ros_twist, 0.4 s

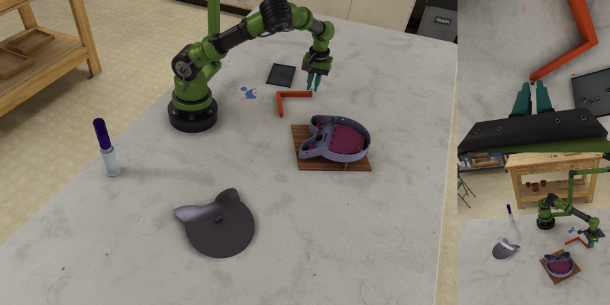R 325 317 38, 1 5 -100, -100 -5 -1, 15. Camera 542 -841 811, -31 64 -70, 90 44 1

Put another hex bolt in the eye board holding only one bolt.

twist: {linear: {x: 0.003, y: -0.007, z: 0.005}, angular: {x: 0.55, y: 0.03, z: 0.02}}
gripper: {position: 0.015}
